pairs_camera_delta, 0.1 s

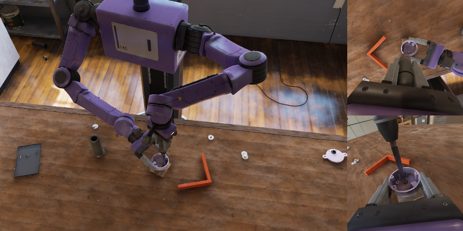R -56 184 1282, 69 71 -12, -67 58 -46, 68. L -39 99 1159, 1 61 79, -75 -52 41, 31. Base. Camera 1923, 0 -62 -79

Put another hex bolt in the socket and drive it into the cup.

R: position x=+0 y=-1 z=+0 rotation rx=+0.0 ry=+0.0 rz=-0.3 grip=-6 | L: position x=+0 y=+5 z=+6 rotation rx=+0.0 ry=-0.2 rz=+0.2 grip=-30 | base forward=+0 left=+0 turn_left=+0.0
